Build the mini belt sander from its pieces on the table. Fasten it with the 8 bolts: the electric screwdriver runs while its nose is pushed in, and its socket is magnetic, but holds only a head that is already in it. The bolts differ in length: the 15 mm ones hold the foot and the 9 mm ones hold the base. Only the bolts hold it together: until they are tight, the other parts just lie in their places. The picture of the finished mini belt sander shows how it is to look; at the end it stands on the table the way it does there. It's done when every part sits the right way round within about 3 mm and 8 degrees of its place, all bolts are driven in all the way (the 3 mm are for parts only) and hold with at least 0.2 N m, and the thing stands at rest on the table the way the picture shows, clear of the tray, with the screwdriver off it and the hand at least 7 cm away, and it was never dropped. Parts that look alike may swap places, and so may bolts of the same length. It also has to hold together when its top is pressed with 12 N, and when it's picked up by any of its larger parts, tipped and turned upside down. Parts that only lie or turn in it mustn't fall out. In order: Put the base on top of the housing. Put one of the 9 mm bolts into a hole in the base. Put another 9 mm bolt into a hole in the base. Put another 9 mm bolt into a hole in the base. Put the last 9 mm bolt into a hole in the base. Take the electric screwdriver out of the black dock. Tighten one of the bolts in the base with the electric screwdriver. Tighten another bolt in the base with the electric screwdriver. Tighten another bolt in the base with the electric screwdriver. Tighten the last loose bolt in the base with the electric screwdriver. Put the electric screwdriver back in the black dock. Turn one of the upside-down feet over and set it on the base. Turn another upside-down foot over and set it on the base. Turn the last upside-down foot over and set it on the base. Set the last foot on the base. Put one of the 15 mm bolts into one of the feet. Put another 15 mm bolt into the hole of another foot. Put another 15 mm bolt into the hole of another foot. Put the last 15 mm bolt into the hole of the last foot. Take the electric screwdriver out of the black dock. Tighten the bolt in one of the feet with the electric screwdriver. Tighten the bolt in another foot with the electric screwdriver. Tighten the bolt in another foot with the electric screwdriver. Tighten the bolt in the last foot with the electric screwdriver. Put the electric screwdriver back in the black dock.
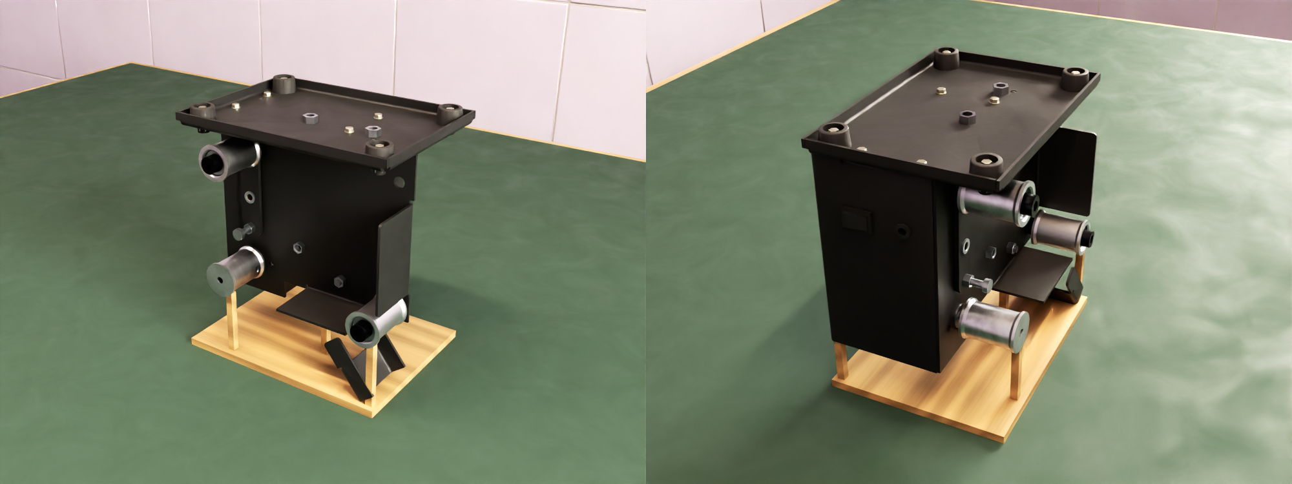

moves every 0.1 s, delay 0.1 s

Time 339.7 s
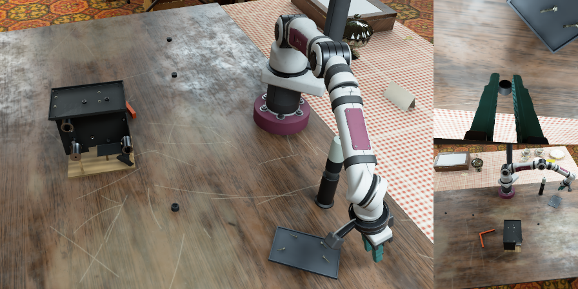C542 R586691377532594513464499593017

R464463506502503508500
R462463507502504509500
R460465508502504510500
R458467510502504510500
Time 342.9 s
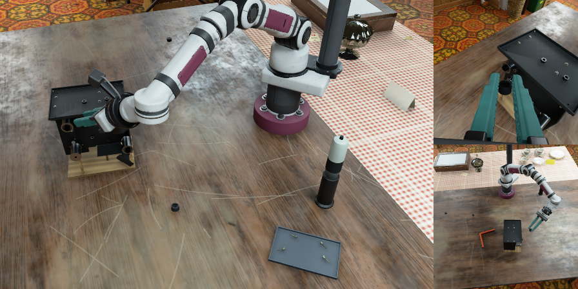C542 R427646433428549549554494584017

R462495524504504512500
R470499521503503510500
R479503516502502508500
R489508510502501505500
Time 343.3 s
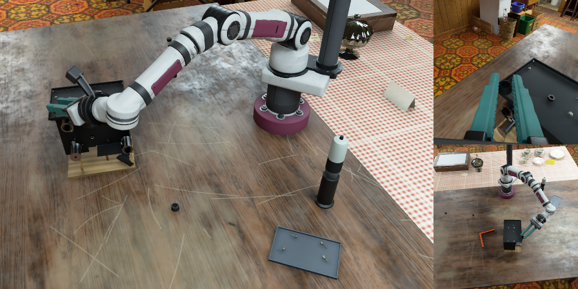C542 R411645443425534556559498580017

R496511505
hold
hold
R500501500
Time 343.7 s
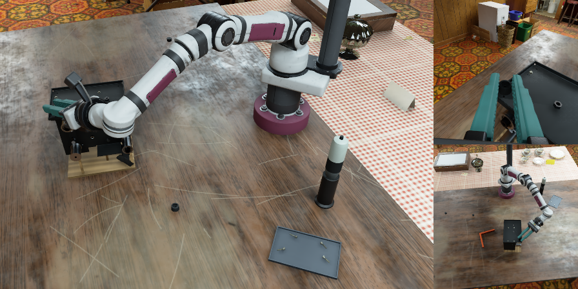C542 R408648445424530558560499580017

hold
R500500500
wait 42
R501502500
R501504500
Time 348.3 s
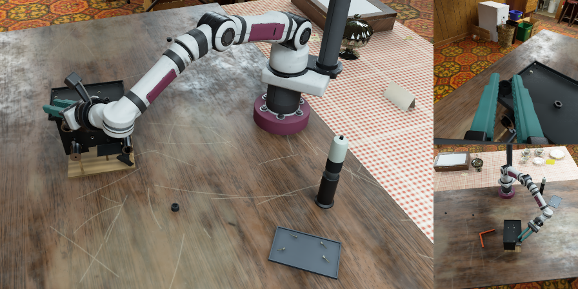C542 R408648445424530557560499580017

R500504500
R500504500
R500504500
R500504499
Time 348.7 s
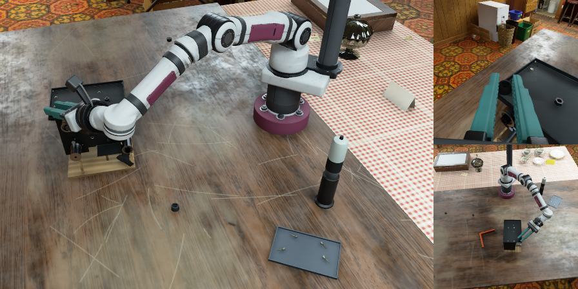C542 R408650445424530558560499580017

R500503500
hold
R500501500
hold
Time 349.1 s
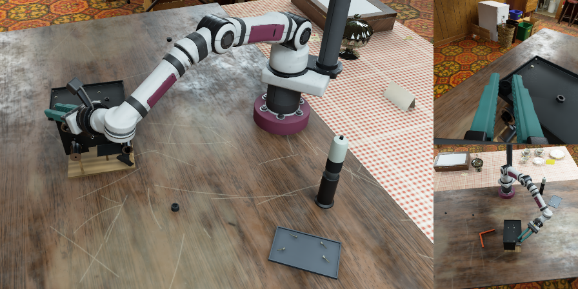C542 R408651445424530557560499580017

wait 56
R500500500500500500515
R500500500500500500508
hold
hold
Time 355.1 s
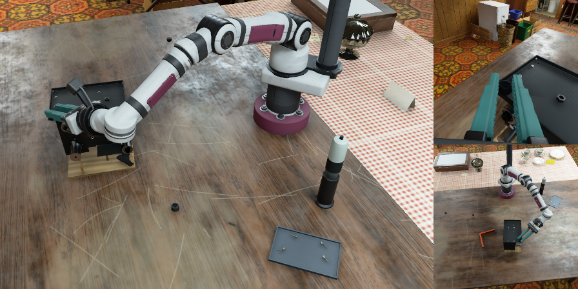C542 R408651445424530557560499580020

R500497501499500500500
R501491502499501501500
R503486507496503502505
R508483518491507504500
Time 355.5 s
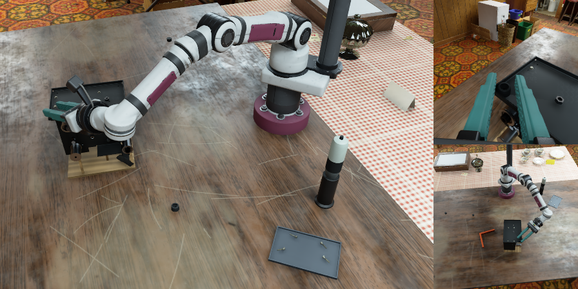C542 R408649446424530558560501580025

R513482530486511506500
R519484540481515509500
R522487545478519511500
R521491544478521512500
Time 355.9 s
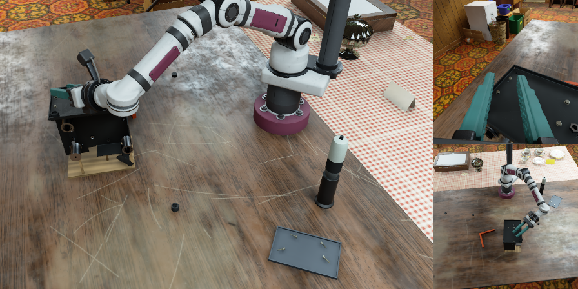C542 R413642457429535561570522568030

R520494543478523512500
R519497541478523513500
R518498540479524514500
R518498538481525514500
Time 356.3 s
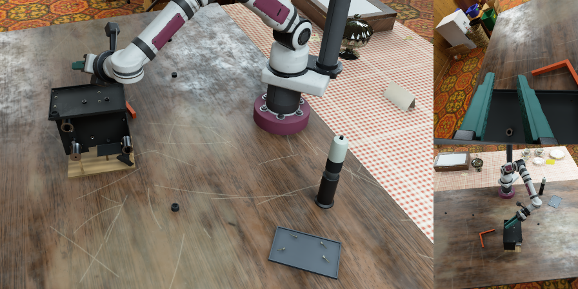C542 R422639475441544568578553533030

R519498536482525515500
R519499535482525515500
R518500535483526515500
R517499534484526515500
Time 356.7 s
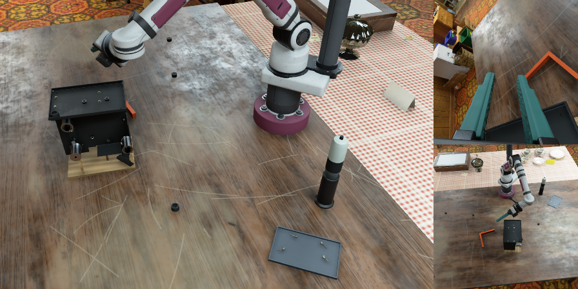C542 R430639490455552573567573489030

R516499534485526516500
R516499533486527516500
R516500532487528516500
R517502531488528516500
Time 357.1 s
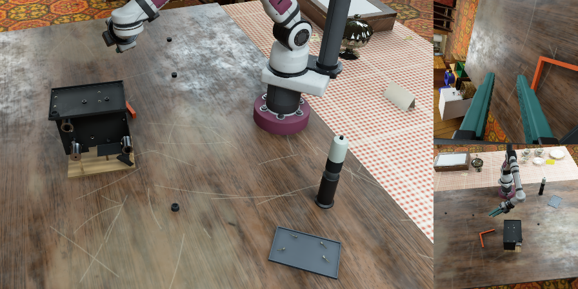C542 R437638505470560574537579451030

R516503531490528516500
R515504531491528516500
R515505531491528516500
R515506531492528515500
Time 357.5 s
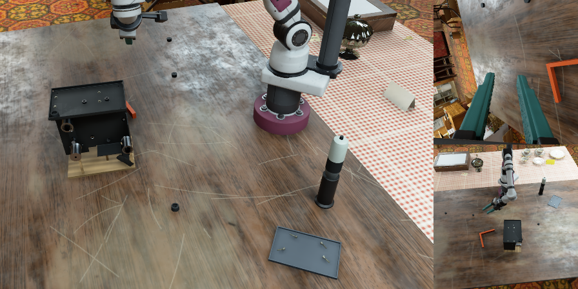C542 R444639518485566574493574433030

R515508530493529515500
R515511529494529515500
R515514529494530515500
R514516527495530515500
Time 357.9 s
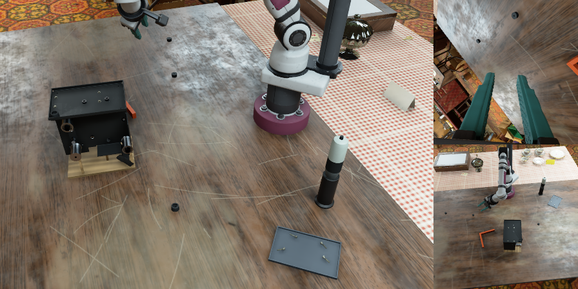C542 R450643531499572569449559438030

R514519525496529514500
R513523525497530514500
R512527525498530514500
R510528522499530513500
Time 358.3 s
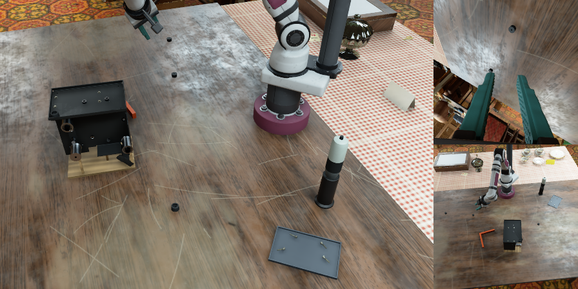C542 R456651543512578562416541465030

R510530519499531512500
R510532519500531512500
R510534520501531512500
R509535520501531512500
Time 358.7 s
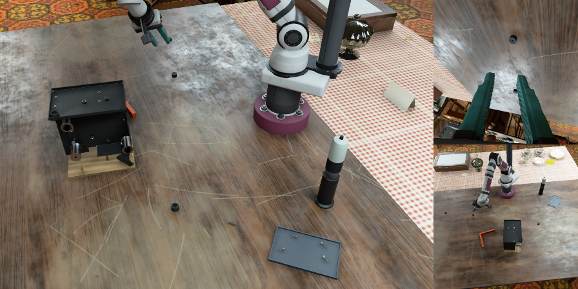C542 R461664552524582553403524508030

R508537520502530511500
R507540520502529510500
R507540519502527508500
R506535515502521507500
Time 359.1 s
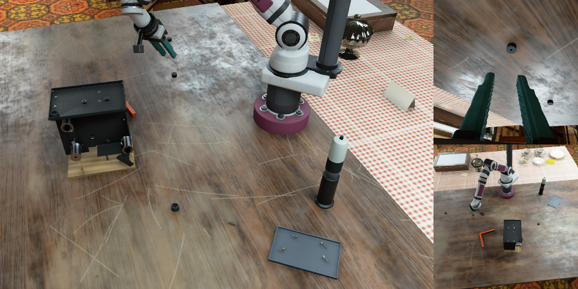C542 R465681561533585542415508551030

R504528509502515505500
R502521504501508503500
R500514501
R500506500500500501500
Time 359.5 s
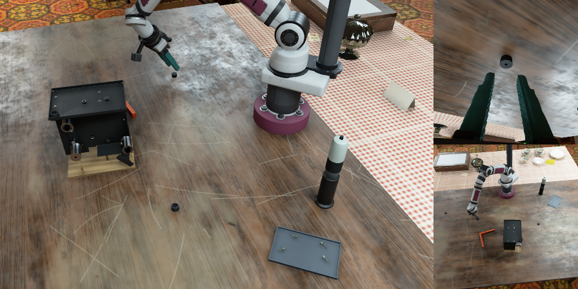C542 R467693565537586535429501571030

hold
hold
hold
hold
hold
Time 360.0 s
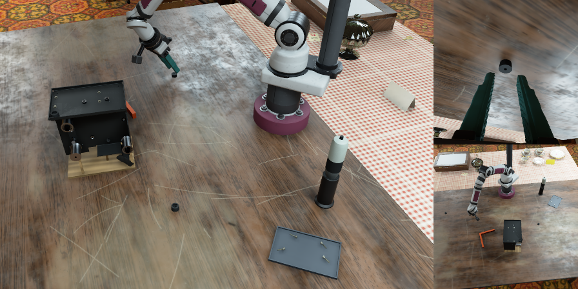C542 R467695565536586535429501571030

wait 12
R500503500
R499507499
R500510499
R501510499
R501509499
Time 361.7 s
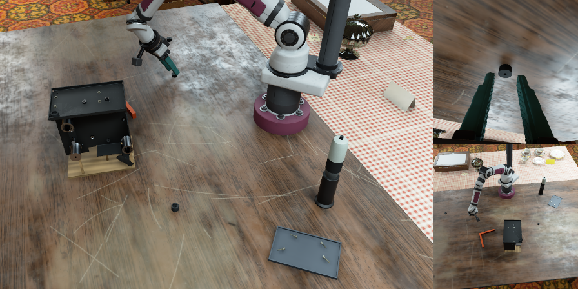C542 R467697565536586535429501571030

R500506499
R499504500
R499502500500500500483
R500501500
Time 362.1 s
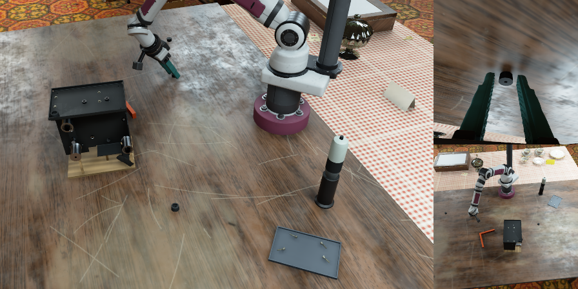C542 R467700565536586535429501571030

hold
hold
hold
hold
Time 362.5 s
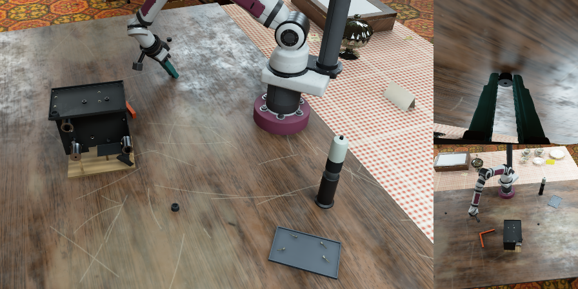C542 R467701565536586535429501571019

R500500500500500500492
R500499500497500503500
R499497499493500507500
R499496499488500511500
R500496499485500514500
R501496500482500517500
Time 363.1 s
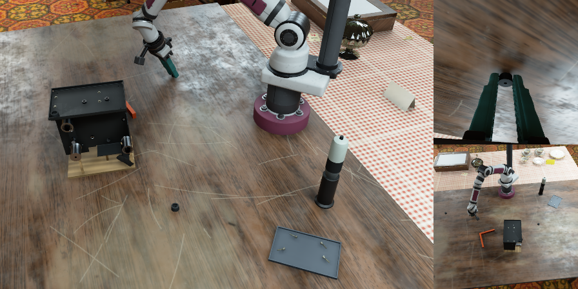C542 R467700564528592527429501571019

R501497501480501519500
R500498501479501520500
R500498500478500521500
R500499500477500522500
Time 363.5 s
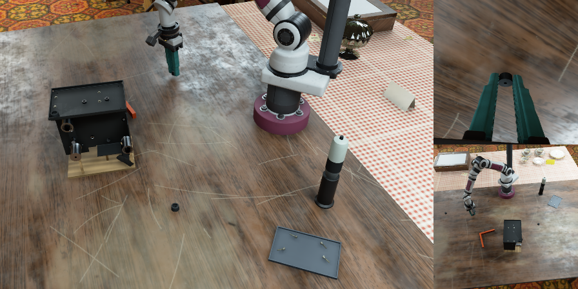C542 R468699564501600499429501571019

R500499501477500523500
R499499501478500522500
R499500499479500521500
R499501499480500520500
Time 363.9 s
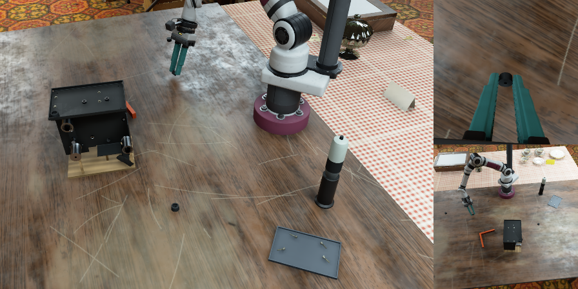C542 R468699564470590467429501570019

R499501500482500519500
R499502500484500517500
R499503500487500514500
R500503500491501509500
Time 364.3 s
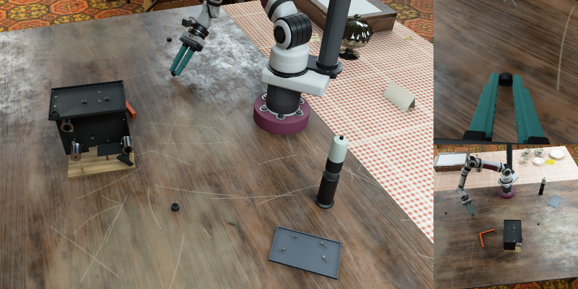C542 R467699564448566446429501570019

R500502500496500504514
R500502500499500500504
R500501500
hold
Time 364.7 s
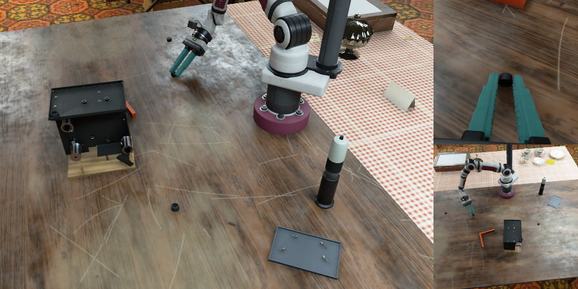C542 R467700564443557441429501570027

hold
R500500500504500497500
R500501499509500493500
R499501498513500488500
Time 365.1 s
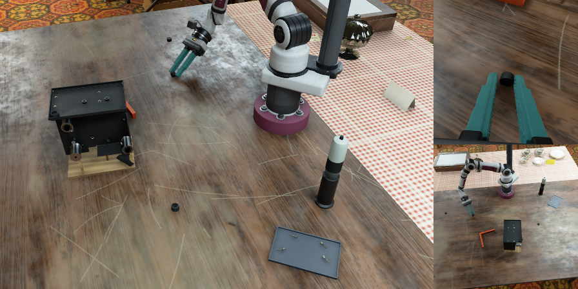C542 R467700564444559443429501570023

R498501498516500483500
R499501498519499480500
R500500499521499479500
R500500499522500478500
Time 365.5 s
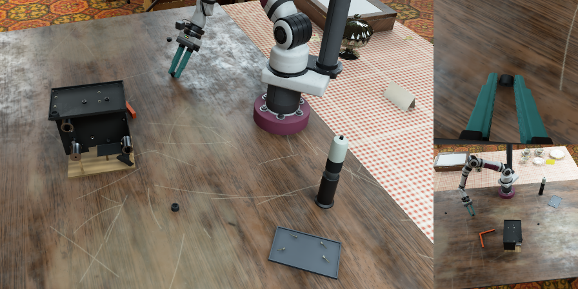C542 R467701563460582459429501570023

R500500499522500478500
R498500499523500478500
R497501499523500478500
R497502499522501479500
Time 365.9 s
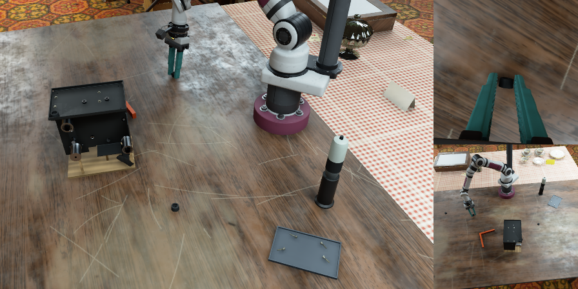C542 R467701563491599489429501570023

R499501500520501480500
R500500500518500483500
R500500500515500486500
R500500500510500490500
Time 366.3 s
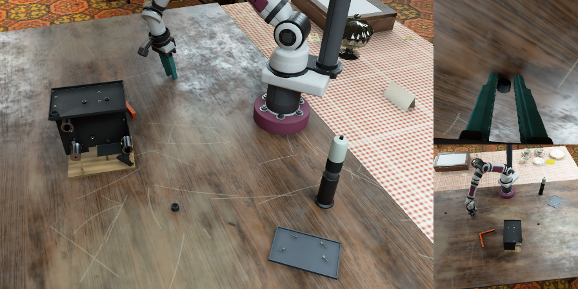C542 R466701563519597518429501570023

hold
R501501500501500499500
hold
R500500500
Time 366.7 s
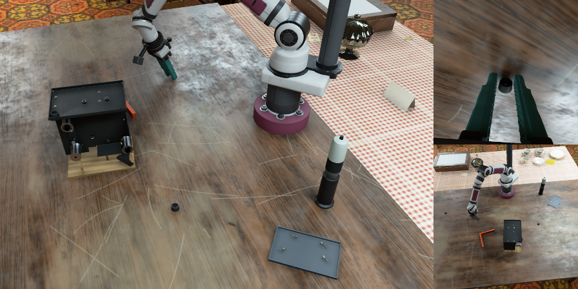C542 R466701563528592526429501571023

hold
hold
hold
hold
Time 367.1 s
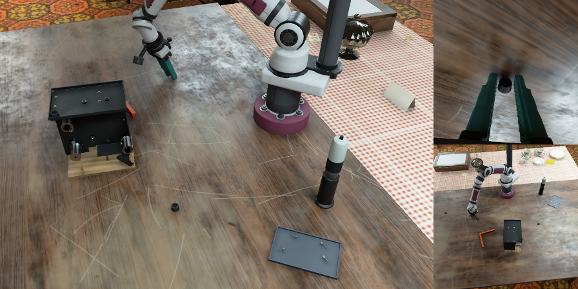C542 R466701563527592526429501571023

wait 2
R499501499
R499501498500500500491
R499501499
hold
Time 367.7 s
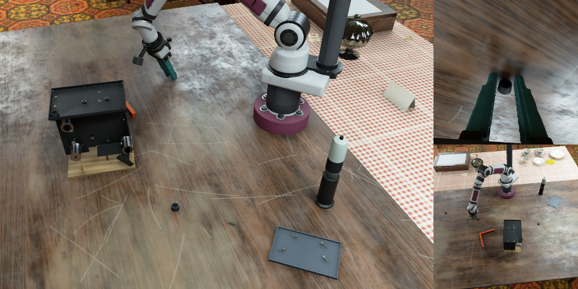C542 R465701562528592526429501571020

hold
R500499500
R500496500500500500494
R500492501
R500490501
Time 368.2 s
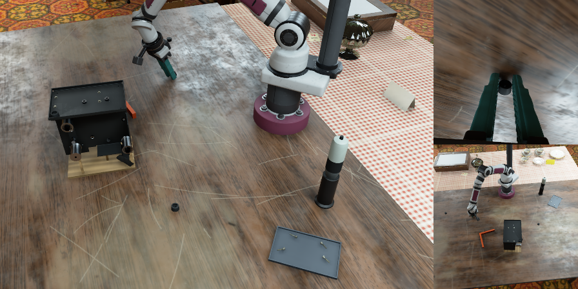C542 R465700562527592526429501571018

R500491500
hold
R500499500
hold
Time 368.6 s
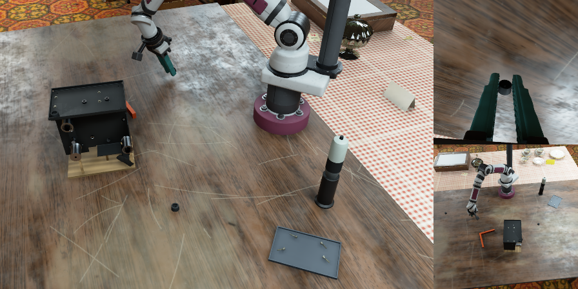C542 R465697563527593526429501571018

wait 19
R500498500
R499491498500500501500
R498483496499499503500
R495474491498498506500
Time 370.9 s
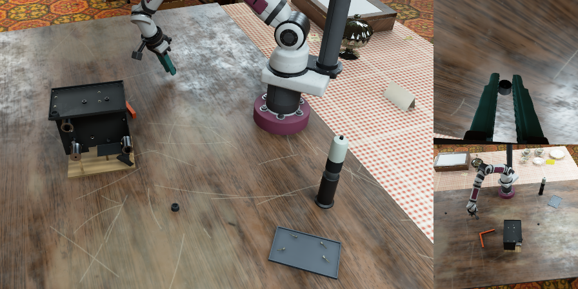C542 R465696562527593526429500571018

R492466485496498508500
R488460481494497511500
R485456480493496513500
R485455477492495514500
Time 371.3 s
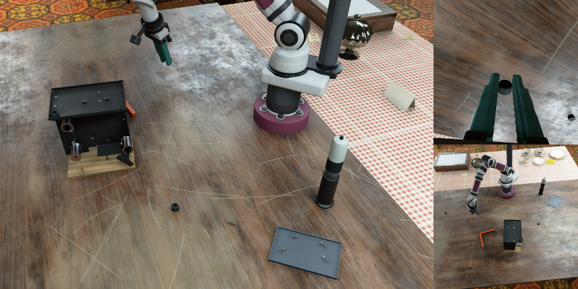C542 R462682557514596523427495568018

R486456475490495514500
R484458473489495515500
R481460471487494515500
R478466468486493515500
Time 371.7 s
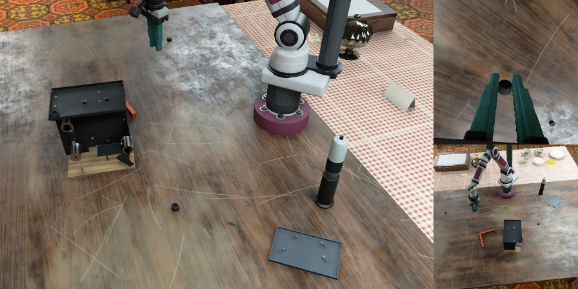C542 R455663546491599511424486564018

R476474464485493516500
R475482461484494515500
R474487458483493515500
R472493456481493514500
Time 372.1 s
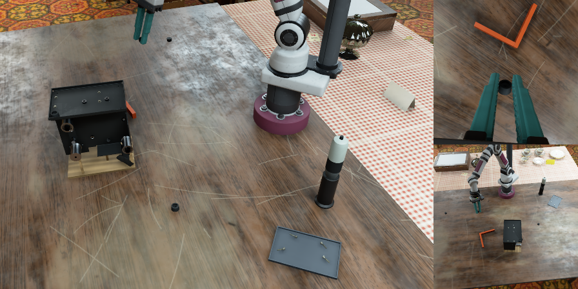C542 R445652531470595489422482560018

R471498456480493513500
R470498455480493512500
R470497454480492512500
R471497455480492511500
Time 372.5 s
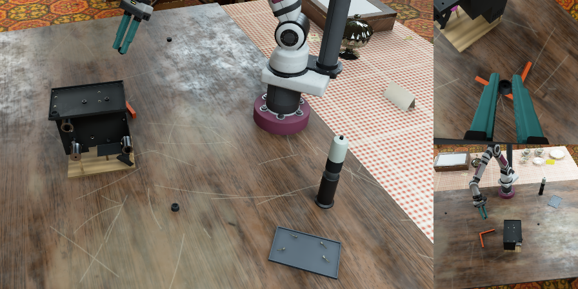C542 R433650512456581462419483556018

R471498456480493509500
R470497457481493508500
R470496457481493507500
R471492457482493506500
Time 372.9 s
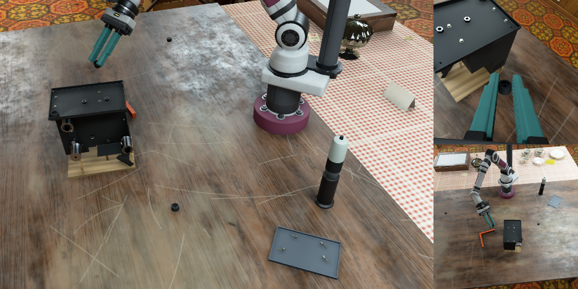C542 R420649493453562437415487551018

R473489457483494505500
R475490459485495504500
R478493464487496503500
R483498474490497502500
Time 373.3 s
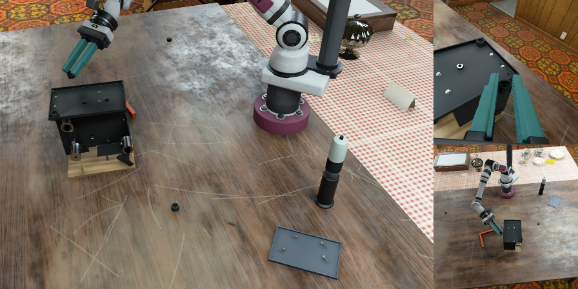C542 R409645475457542420411493545018

R487502482493497501500
R492508491496498501500
R497511497498500501500
R499507500
